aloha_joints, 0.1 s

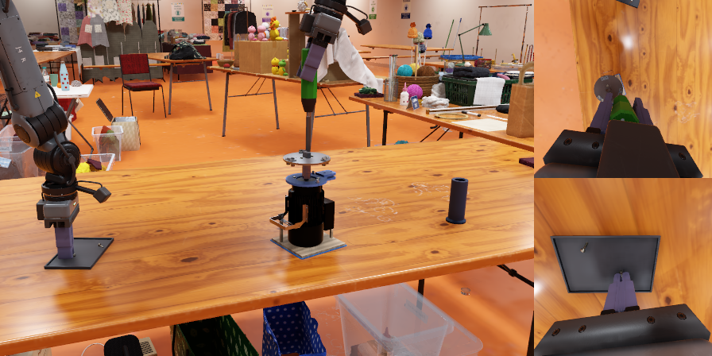R joints 25 48 -122 74 -2 -22 -133, 90 -396 776, -2 -3 -100, 90 -44 0, 2. L joints 71 41 -101 123 -62 -11 46, 286 87 1132, -17 -30 -94, -87 49 0, 37. Torso joints 720. Base. Camera 1160 -602 1236, -79 53 -29, 56 83 -1
[1.234, 0.724, -1.767, 2.143, -1.075, -0.199, 0.798, 0.39, 0.439, 0.840, -2.131, 1.283, -0.032, -0.386, -2.316, 0.02, 0.720, 0.000, 0.000, 0.000]

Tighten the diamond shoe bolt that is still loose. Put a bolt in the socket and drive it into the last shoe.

[1.229, 0.726, -1.770, 2.144, -1.067, -0.210, 0.790, 0.00, 0.439, 0.838, -2.131, 1.280, -0.034, -0.386, -2.315, 0.00, 0.720, 0.000, 0.000, 0.000]
